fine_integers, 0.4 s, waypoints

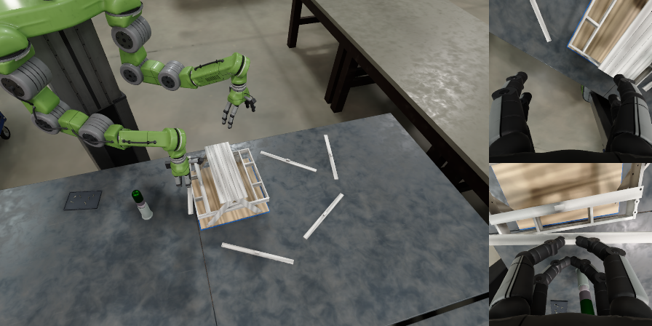R 494 45 924, 0 0 -100, 80 -60 0, 12, tips 18 -14 146, 18 14 146, -18 5 146, -18 -6 146. L 460 401 1035, 0 0 -100, 0 -100 0, 126, tips 18 74 147, 18 -74 147, -18 -74 147, -18 74 147. Base. Camera 1148 -278 1909, -43 45 -78, 72 70 0
49430,4481,92392,28118,13986,-67,1246,1844,-1416,14619,1842,1430,14561,-1842,508,14555,-1842,-575,14561,45999,40057,103468,-31406,28,38,12610,1842,7400,14657,1842,-7408,14654,-1842,-7408,14654,-1842,7407,14654,0,0,0

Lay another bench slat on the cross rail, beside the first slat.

49679,6987,90725,27095,15883,87,0,1844,-430,14160,1842,-117,13937,-1842,-868,13855,-1842,922,13850,45993,40053,103469,-31419,27,40,12610,1842,7401,14657,1842,-7409,14653,-1842,-7409,14653,-1842,7409,14653,-9,6,2
